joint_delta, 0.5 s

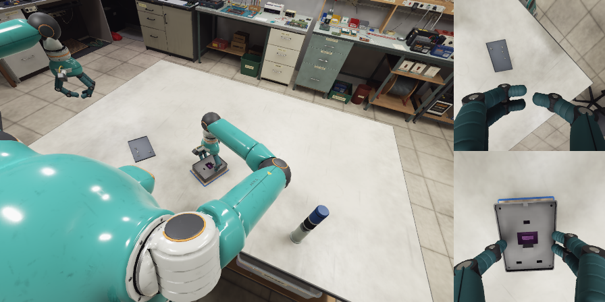R joints 77 37 -67 90 73 -87 2, 480 -73 818, 0 1 -100, 43 90 1, 72, tips 0 -46 146, 12 44 147, -12 44 147. L joints 51 97 -21 109 103 -101 -18, 382 419 1052, 0 0 -100, -64 77 0, 8, tips 0 13 129, 12 -12 131, -12 -12 131. Torso joints 467. Base. Camera -33 -307 1530, 64 20 -74, 38 -92 8

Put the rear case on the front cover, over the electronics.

R496498499496497505498485t500507500i500494500m500494500 L500500500500500500500501t500500500i500500500m500500500 B500500500
